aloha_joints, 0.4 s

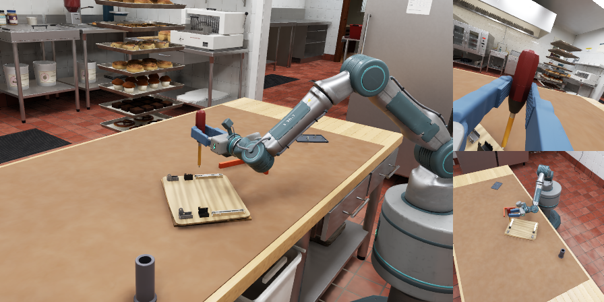R joints -48 47 89 -115 71 -39, 689 407 186, 98 -20 5, -20 -98 1, 30. Torso joints 6. Base. Camera -102 1409 609, 53 -77 -36, -81 -59 7
[-0.835, 0.823, 1.551, -2.002, 1.241, -0.689, 0.34, 0.006, 0.000, 0.000, 0.000]

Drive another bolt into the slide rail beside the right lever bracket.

[-0.835, 0.863, 1.553, -2.064, 1.250, -0.621, 0.00, 0.006, 0.000, 0.000, 0.000]
